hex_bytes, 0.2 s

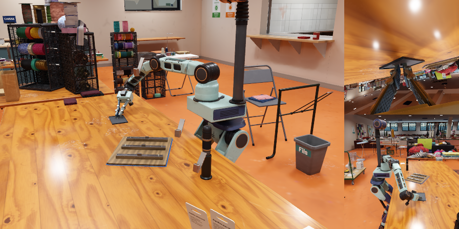R -352 594 1842, -18 50 -85, 98 0 -20, 10. Base. Camera 620, -1 31 95, 100 2 0

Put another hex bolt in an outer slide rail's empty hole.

7FD7FC819800800800ECF800800800
